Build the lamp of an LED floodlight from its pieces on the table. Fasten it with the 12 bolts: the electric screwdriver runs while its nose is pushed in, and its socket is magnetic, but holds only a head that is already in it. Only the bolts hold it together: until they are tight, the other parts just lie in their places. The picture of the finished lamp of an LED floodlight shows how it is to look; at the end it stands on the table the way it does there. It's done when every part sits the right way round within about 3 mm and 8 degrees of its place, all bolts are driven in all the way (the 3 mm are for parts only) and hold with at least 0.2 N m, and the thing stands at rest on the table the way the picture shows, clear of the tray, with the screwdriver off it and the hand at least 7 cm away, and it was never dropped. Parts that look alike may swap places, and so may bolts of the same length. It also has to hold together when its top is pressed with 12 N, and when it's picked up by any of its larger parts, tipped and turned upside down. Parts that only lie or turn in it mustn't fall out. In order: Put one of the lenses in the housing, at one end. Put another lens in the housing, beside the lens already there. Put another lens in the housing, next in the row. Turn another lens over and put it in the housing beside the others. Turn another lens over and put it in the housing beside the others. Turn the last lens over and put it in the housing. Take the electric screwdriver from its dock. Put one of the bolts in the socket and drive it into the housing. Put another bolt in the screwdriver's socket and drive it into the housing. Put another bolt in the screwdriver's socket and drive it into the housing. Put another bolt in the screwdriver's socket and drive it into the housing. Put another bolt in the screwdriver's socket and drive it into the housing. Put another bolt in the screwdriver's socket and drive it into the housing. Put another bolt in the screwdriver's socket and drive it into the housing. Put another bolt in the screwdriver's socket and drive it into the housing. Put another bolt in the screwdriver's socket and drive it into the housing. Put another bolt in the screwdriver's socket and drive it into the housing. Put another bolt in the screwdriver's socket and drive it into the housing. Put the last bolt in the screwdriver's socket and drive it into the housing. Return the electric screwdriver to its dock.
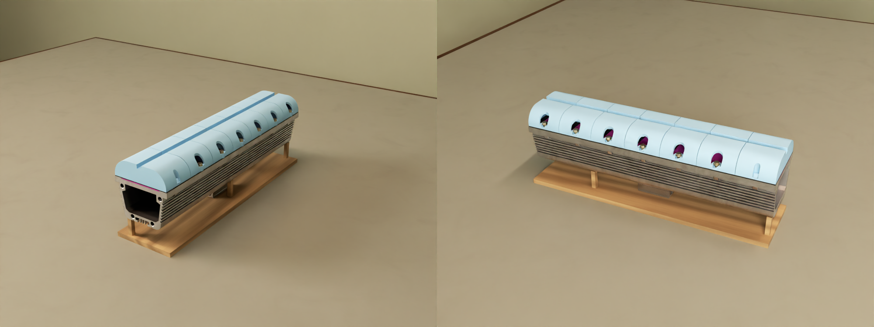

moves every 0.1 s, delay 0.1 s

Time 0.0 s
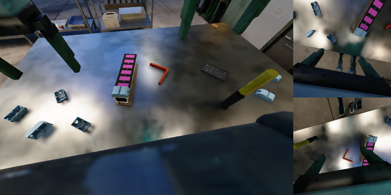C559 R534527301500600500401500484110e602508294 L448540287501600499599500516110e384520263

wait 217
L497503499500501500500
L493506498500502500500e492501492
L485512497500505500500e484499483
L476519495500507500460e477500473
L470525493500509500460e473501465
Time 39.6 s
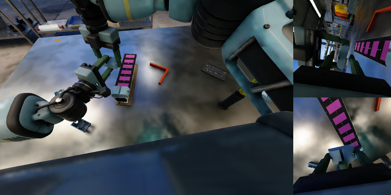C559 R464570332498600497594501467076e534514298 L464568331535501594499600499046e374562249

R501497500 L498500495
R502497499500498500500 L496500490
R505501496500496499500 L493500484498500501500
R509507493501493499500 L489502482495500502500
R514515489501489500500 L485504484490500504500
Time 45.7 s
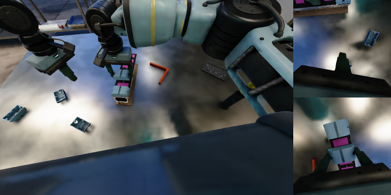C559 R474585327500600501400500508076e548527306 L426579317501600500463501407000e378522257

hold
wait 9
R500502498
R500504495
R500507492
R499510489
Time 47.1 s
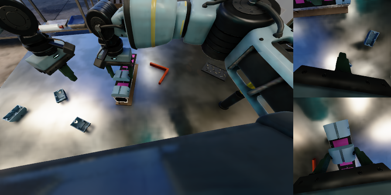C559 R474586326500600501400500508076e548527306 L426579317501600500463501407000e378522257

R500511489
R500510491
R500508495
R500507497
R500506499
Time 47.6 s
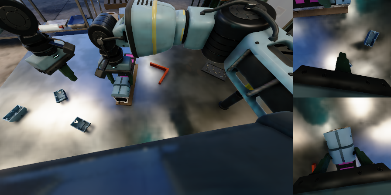C559 R473591322500600501400500508076e549530307 L426579317501600500463501407000e378522257

R500505499
R500503499
R500502500
R500502500
hold
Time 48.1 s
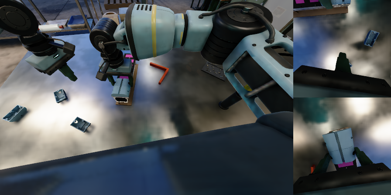C559 R473593321500600501400500508076e549531307 L426579317501600500463501407000e378522257

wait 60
R500502500500500500516
hold
hold
hold
R500499500
R500496500
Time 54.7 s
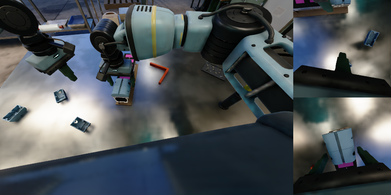C559 R473593321500600501400500508092e549531307 L426579317501600500463501407000e378522257

R500492500
R500487500
R502482502
R509479506500501500500
R518480510500502500505
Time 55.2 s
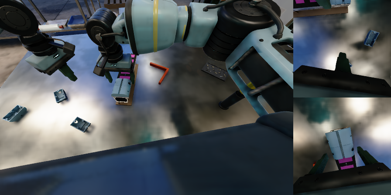C559 R474587322500600501400500508092e549528306 L426579317501600500463501407000e378522257

R529485515499503500500 L500500500
R538489521499504500500
R542491525500505500500
R543491526500506500500
R544492526500506500500e534495498
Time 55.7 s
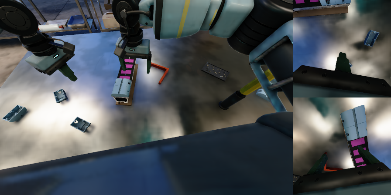C559 R493579332500600501401500515097e564525308 L426579317501600500463501407000e378522257

R546494525500505500500 Le501499501
R548496520500505499500
R548497513500505500500
R550501506500505500500
R551500502500505500500
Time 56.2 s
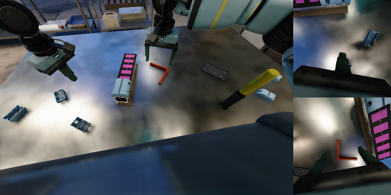C559 R519577342499600501403499525097e584523305 L426579317501600500463501407000e378522257

R551501499500506499500
R551501498500506499500
R551502499500505500500
R551502501499505500500e535502480
R550501500499506500500 Le500500501
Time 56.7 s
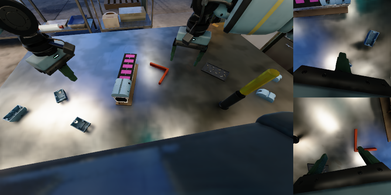C559 R547578342500600501406499535097e607525297 L426579317501600501463501407000e378522257

R550499498500506500500e532503478
R549499498500505500500
R551504497499505499500 L500503499
R550500500500505499500
R550500501500505500500
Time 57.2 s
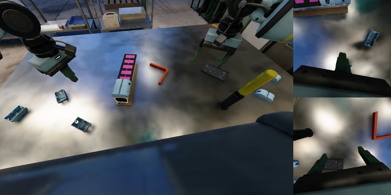C559 R575579341500600500410500544097e624529284 L426580318501600500463501407000e378523257

R551499500500505500500
R552499499500506499500
R551499500500506499500
R551499501500505500500
R550499500500505500500e511500483
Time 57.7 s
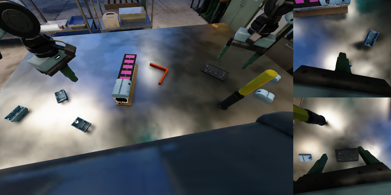C559 R603579341500600500416500554097e634532273 L426580318501600500463501407000e378523257

R550500498500505500500
R548505494500505500500
R547512489500506499500
R545514484500506499500
R544517478500505500500
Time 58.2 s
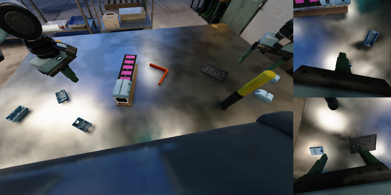C559 R630583337500600500421500562097e640535263 L426581318501600500463501407000e378524257

R542519474500505500500
R541521474500505500500
R540522476500505499500e508511476
R538522479500505499500
R534522481500505500500
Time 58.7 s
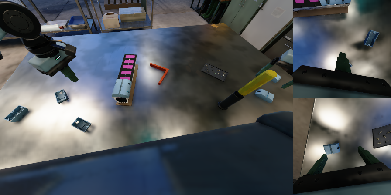C559 R652593323500600500428500569097e646538248 L426580317501600500463501407000e378523257

R528520484500504500500
R519519488500503500500
R510516494
R504511497
R500505499
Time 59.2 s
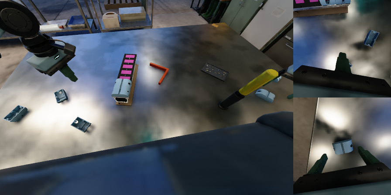C559 R663603317500600500431500573097e648540242 L426580318501600500463501407000e378523257

R499502499
hold
hold
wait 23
R499501500
R499504500
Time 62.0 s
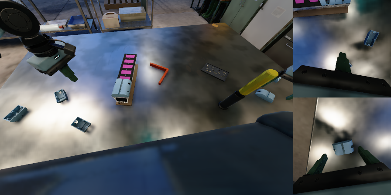C559 R663603317500600500432500573097e648540242 L426580317501600500463501407000e378523257

R499508501
R499511501
R499513500
R500516500
R500515500
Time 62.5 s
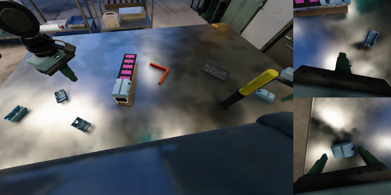C559 R663609317500600500432500573097e648540243 L426580317501600500463501407000e378523257

R500513501
R500510501
R499506500
hold
hold
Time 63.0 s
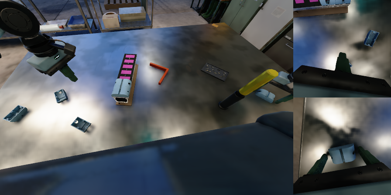C559 R662614317500600500431500573097e647541244 L426580317501600500463501407000e378523257

R500500500499500500460
R500500500499499500460
R500500500500499500460
R500500500501500500490
R500500500500500500490
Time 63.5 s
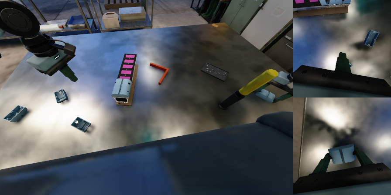C559 R662614317500600500431500572076e647541244 L426580317501600500463501407000e378523257

R500501500500500500490
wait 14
R500500500
R500498500
R500494500
R500487500
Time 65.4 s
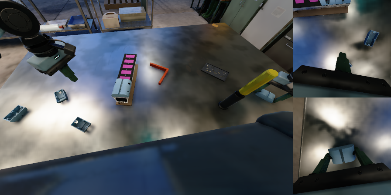C559 R662614317500600500431500572076e647541244 L426580317501600500463501407000e378523257

R499481501
R494476505500499500500
R488473510499498500500
R479472516499497500500
R471473522500496500500
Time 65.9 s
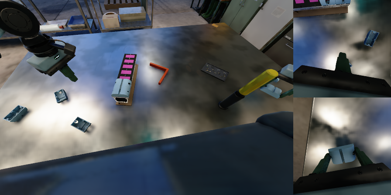C559 R660603319500600500430500571076e647540244 L426580318501600500463501407000e378523257

R467473524500495500500
R466472525500495500500
R467472526500495500500
R467474526500495500500
R467476525500495500500e488490527
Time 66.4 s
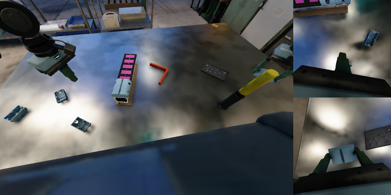C559 R643588332500600500424500565076e644538256 L426580318501600500463501407000e378523257

R466478523500495500500
R461482520500495500500
R457487516500495500500
R454491511500495500500
R453495505500495501500e490495514
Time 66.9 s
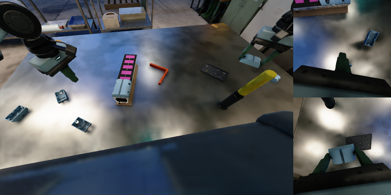C559 R622578344500600500418500557076e636535270 L426581318501600500463501407000e378524257

R453499503500495501500 Le500502501
R452500504500495500500
R451502505500495500500
R452501506500495500500e483496520
R452501505500495500500
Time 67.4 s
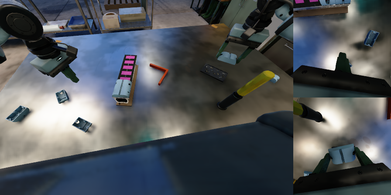C559 R596578348500600500413500549076e629535280 L426582318501600500463501407000e378525257

R451500504500495501500
R451500503500495501500
R452500503500495500500
R453499504500495500500e474495519
R454498504500495500500
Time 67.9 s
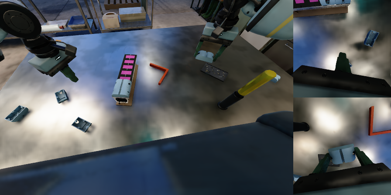C559 R569578350500600500409500541076e617532291 L426581318501600500463501407000e378525257

R452498506501495500500
R450500507501495500500
R449499508500495501500
R450499508500495501500
R451499507500495500500e458495514
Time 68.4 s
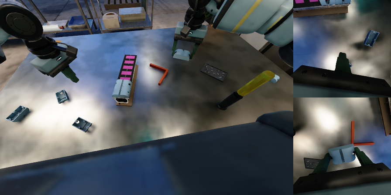C559 R542578354500600500405500532076e598532302 L426582318501600500463501407000e378525257

R451500505501495500500
R452500502501495500500
R453500498500495500500
R454503492500495500500
R454505486501495501500
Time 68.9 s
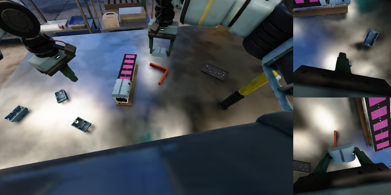C559 R516576355500600500403500523076e575529308 L426580318501600500463501407000e378525257

R454505482501495501500
R455504480500495500500
R456505480500495500500
R457507480500495500500
R462509482500496500500
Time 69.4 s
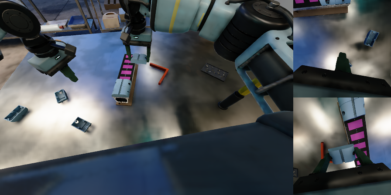C559 R491579346500600500401500513076e557530308 L426580318501600500463501407000e378525257

R469510485500497500500
R478511490500498501500
R487510494
R495508498500499500500
R498506499
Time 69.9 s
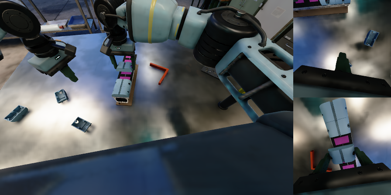C559 R476584339500600500400500508076e545533306 L426580318501600500463501407000e378525257

hold
hold
hold
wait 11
R500502498
R500504495
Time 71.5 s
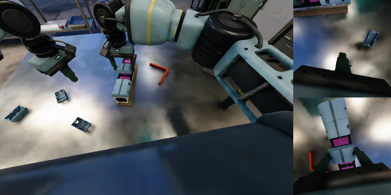C559 R475586339500600500400500507076e545534306 L426580318501600500463501407000e378525257

R499507492
R498510489
R499511489
R500511490
R500509494
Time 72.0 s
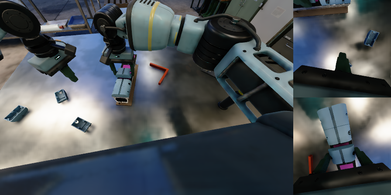C559 R474590334500600500400500507076e546536307 L426580318501600500463501407000e378525257

R500506497
R500504499
R499505500
R499504500e500498500
R500503500 Le501497500
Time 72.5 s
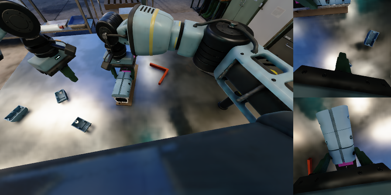C559 R474594333500600500400500507076e547538307 L426580318501600500463501407000e378525257

hold
hold
hold
R500501500
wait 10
R500500500
hold
hold
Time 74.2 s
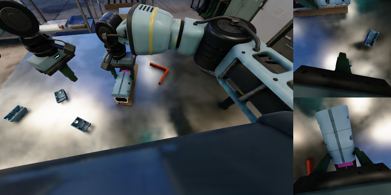C559 R474593332500600500400500507076e547536307 L426579317501600500463501407000e378523257

hold
R500501500
R500502500
hold
hold
R500502500501500501500
hold
hold
R500502500500500500500
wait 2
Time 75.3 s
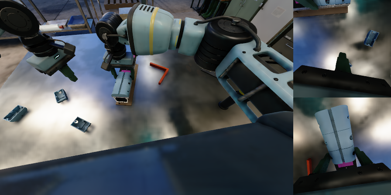C559 R474593332500600501400500507076e547536307 L426579317501600500463501407000e378523257

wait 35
R500502500500500500516
hold
hold
hold
hold
R500497500
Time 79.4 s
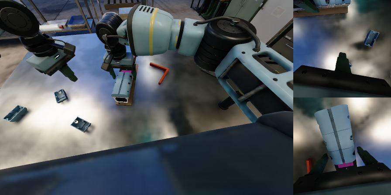C559 R474594332500600501400500507092e547536307 L426579317501600500463501407000e378523257

R500493500
R500486499
R500480499
R508478500
R519481501500500500460
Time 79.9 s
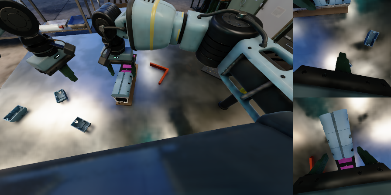C559 R475587332500600501400500507092e547533307 L426579317501600500463501407000e378523257

R531486503500500500460
R540492504499500500460
R546497505499500500460
R550499505500500500460
R552499504500500500460
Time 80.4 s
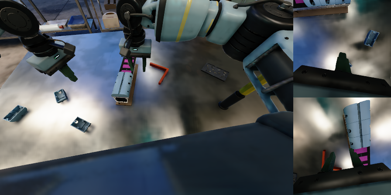C559 R495582334499600501400499507038e565530308 L426579317501600500463501407000e378523257

R552498502499500500470
R551497501
R550497502
R550498503e541498487
R550499503
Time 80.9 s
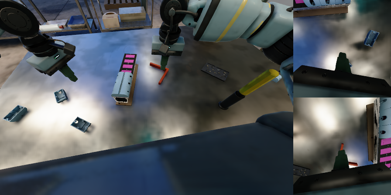C559 R523580335499600501400499507000e591531304 L426579317501600501463501407000e378523257

R546498504
R539497504
R527499503
R515500502
R506500501
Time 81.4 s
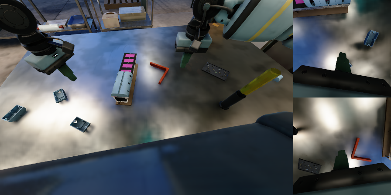C559 R543578336499600500400499507000e609530296 L426578317501600501463501407000e378523256

R502500500
hold
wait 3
B501496500
B504490500
B506483500
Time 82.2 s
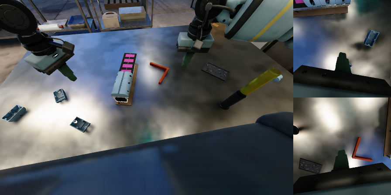C559 R545578336500600500400500507000e610531296 L427578317501600501463501407000e378523257

B508477500
B510473500
B511469500
B511467500
B512466501
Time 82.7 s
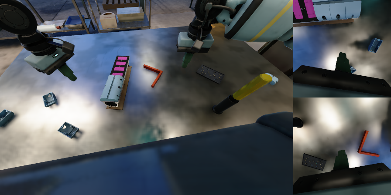C559 R545578336500600500400500507000e610531296 L426578317501600501463501407000e378523256

B512466501
B512467500
B511470500
B509473500
B508478500
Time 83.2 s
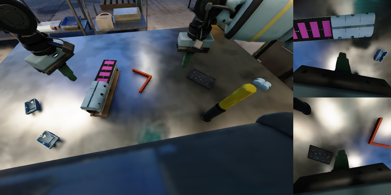C559 R544579336499600500400499507000e610531296 L426578317501600500463501407000e378523256

B506483500
R499500500 B504489500
hold
hold
hold
